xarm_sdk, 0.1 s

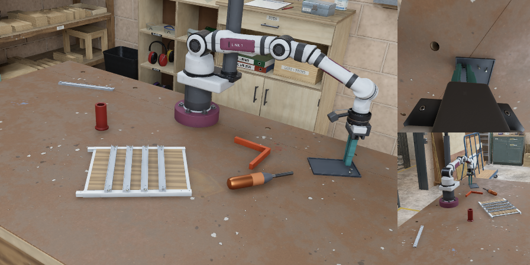R -6 569 17, -1 0 -100, 88 48 -1, 11. Camera 1260 739 690, -77 -44 -46, -52 85 6
arm.set_servo_cartesian([-6.4, 569.2, 16.6, -179.7, -0.1, 118.5])
arm.set_gripper_position(116)

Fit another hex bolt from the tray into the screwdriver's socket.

arm.set_servo_cartesian([-6.4, 569.2, 15.6, -179.7, -0.1, 118.5])
